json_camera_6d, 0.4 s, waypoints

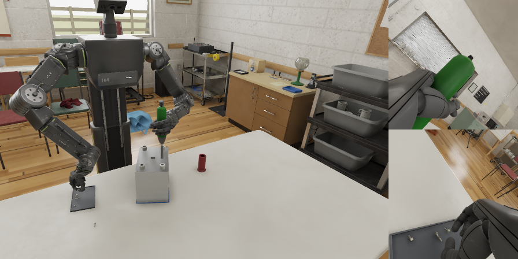R -500 267 1098, 3 96 29, -86 -12 50, 4, tips 15 27 90, 15 51 92, 5 37 62, -9 34 55, -18 33 50. L -159 -19 952, -67 19 -72, -74 -10 67, 0, tips 14 -45 102, 17 -65 105, 4 -38 104, -10 -50 102, -23 -50 91. Base. Camera 791, 5 -90 -44
{"right": {"position": [-0.500, 0.267, 1.098], "rotation": [-0.508, 0.262, -0.820, -0.861, -0.117, 0.495], "gripper": 0.004, "thumb": [0.015, 0.027, 0.090], "index": [0.015, 0.051, 0.092], "middle": [0.005, 0.037, 0.062], "ring": [-0.009, 0.034, 0.055], "little": [-0.018, 0.033, 0.050]}, "left": {"position": [-0.159, -0.019, 0.952], "rotation": [-0.053, -0.976, -0.209, -0.738, -0.103, 0.667], "gripper": 0.000, "thumb": [0.014, -0.045, 0.102], "index": [0.017, -0.065, 0.105], "middle": [0.004, -0.038, 0.104], "ring": [-0.010, -0.050, 0.102], "little": [-0.023, -0.050, 0.091]}, "base": [0.000, 0.000, 0.000]}

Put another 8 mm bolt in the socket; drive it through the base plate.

{"right": {"position": [-0.504, 0.283, 1.108], "rotation": [-0.395, 0.158, -0.905, -0.897, -0.278, 0.343], "gripper": 0.004, "thumb": [0.015, 0.027, 0.090], "index": [0.015, 0.051, 0.092], "middle": [0.005, 0.037, 0.063], "ring": [-0.009, 0.034, 0.055], "little": [-0.018, 0.033, 0.049]}, "left": {"position": [-0.158, -0.019, 0.953], "rotation": [-0.057, -0.976, -0.212, -0.736, -0.102, 0.669], "gripper": 0.000, "thumb": [0.013, -0.071, 0.087], "index": [0.017, -0.057, 0.105], "middle": [0.005, -0.026, 0.098], "ring": [-0.010, -0.050, 0.102], "little": [-0.023, -0.049, 0.091]}, "base": [0.000, 0.000, 0.000]}
